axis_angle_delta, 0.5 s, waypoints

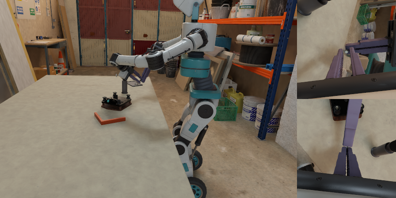R 388 84 119, 33 41 -85, 82 -57 4, 4. L 405 111 130, -44 -67 -60, -37 -47 80, 19. Base. Camera 131 1553 491, 13 -94 -32, -99 -15 4

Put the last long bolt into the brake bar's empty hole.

right position: 0.0 0.0 0.0; gripper: 1.9
left position: 0.0 0.0 0.0; gripper: 0.0
base: 0.0 0.0 0.0
